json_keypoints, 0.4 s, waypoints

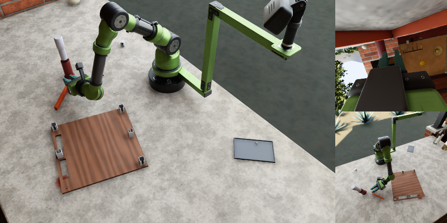R 375 -205 68, 10 -94 -32, 99 10 3, 21. Camera 659 857 970, -41 -54 -74, -79 61 0
{"arm": {"points": [363.3, -91.8, 105.7, 355.0, -206.9, 67.0, 395.7, -203.0, 68.1]}}

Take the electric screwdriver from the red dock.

{"arm": {"points": [306.6, -130.0, 186.1, 263.4, -212.7, 100.4, 343.8, -223.7, 109.3]}}
